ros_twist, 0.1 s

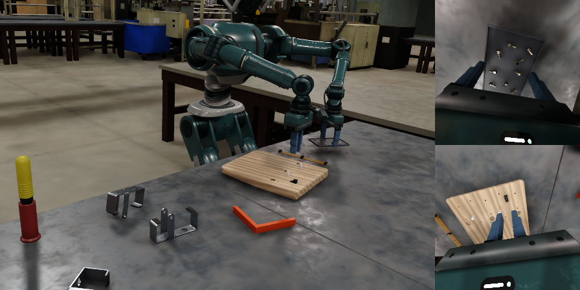R 585 -271 910, 0 0 -100, 18 -98 1, 19. L 432 199 807, 1 0 -100, -88 48 -1, 96. Base. Camera 1322 -1359 1353, -67 66 -33, 69 72 5

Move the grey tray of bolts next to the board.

right_twist: {linear: {x: 0.000, y: 0.000, z: 0.000}, angular: {x: 0.00, y: 0.00, z: 0.00}}
right_gripper: {position: 0.019}
left_twist: {linear: {x: -0.176, y: -0.072, z: -0.014}, angular: {x: 0.00, y: 0.00, z: 0.00}}
left_gripper: {position: 0.086}
cmd_vel: {linear: {x: 0.000, y: 0.000}, angular: {z: 0.00}}
